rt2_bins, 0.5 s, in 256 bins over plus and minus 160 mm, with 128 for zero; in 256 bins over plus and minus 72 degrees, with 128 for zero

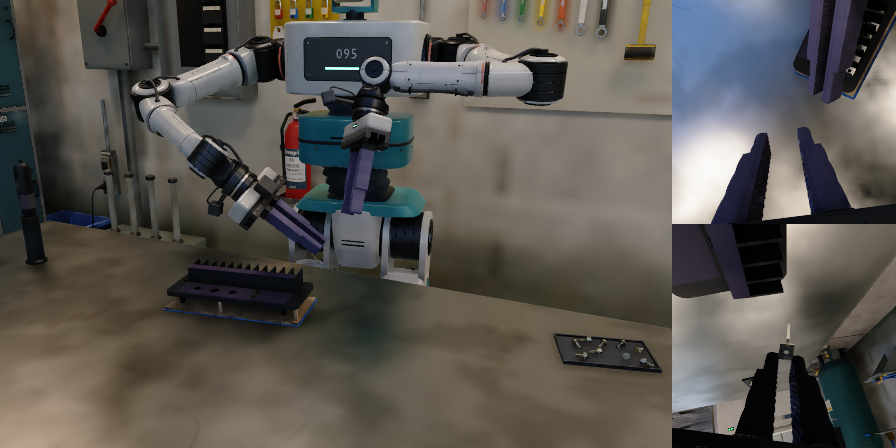R 453 19 132, -14 77 -62, -94 10 33, 12. L 447 88 207, 42 -8 -90, -77 -56 -31, 28. Base. Camera 1460 332 495, -92 -25 -29, -26 97 0

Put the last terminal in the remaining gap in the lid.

0 122 92 124 99 91 175 255 128 127 128 128 128 128 199 128 128 128
